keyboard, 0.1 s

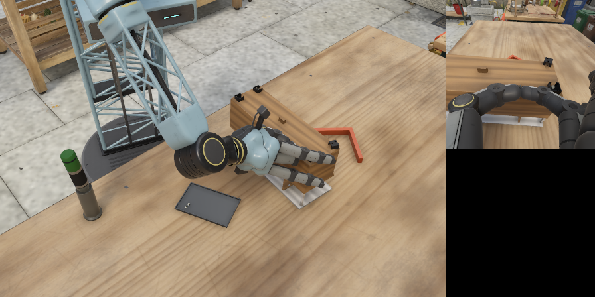R 159 702 724, 73 40 55, 60 -1 -80, 0, tips 0 -12 158, 30 114 165, 0 8 160, -30 118 163. Base. Camera 1638, 0 71 71, 100 0 0

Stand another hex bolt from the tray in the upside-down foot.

> f1 w1 thumb 0 -2 0 index 0 4 -3 middle 0 3 1 ring 0 2 -2
